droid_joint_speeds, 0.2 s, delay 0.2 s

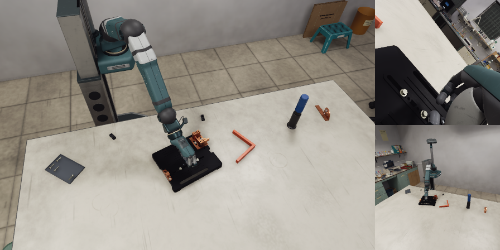R joints 73 58 83 -9 -6, 279 -676 40, 0 -21 -98, 37 -91 19, 6, tips 18 32 106, 18 63 107, 6 43 74. Torso joints 606. Base. Camera 114 -1281 1047, 17 62 -76, 97 -25 0

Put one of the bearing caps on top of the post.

[0.00, -0.03, 0.02, 0.01, 0.00, 0.93, 0.000, 0.000, 0.000, 0.000, 0.000, 0.000, 0.000, 0.000, 0.000, 0.000, 0.000, 0.000, 0.00]
